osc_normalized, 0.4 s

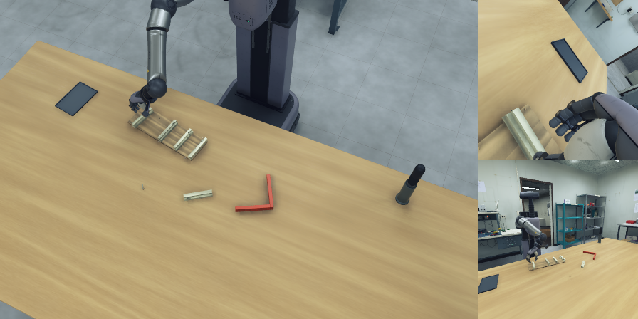R 597 -194 55, 0 0 -100, -2 -100 0, 31, tips 12 17 104, 17 61 105, 3 61 105, -10 62 102. Base. Camera 1449 677 1552, -47 -25 -85, -46 89 -1

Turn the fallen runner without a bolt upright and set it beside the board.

[-0.009, 0.000, -0.174, -0.005, -0.009, -0.012, 0.23, 0.000, 0.000, 0.000, 0.000, 0.000, 0.000, 0.000, 0.000, 0.000, 0.000, 0.000, 0.000, 0.000, 0.000, 0.000]
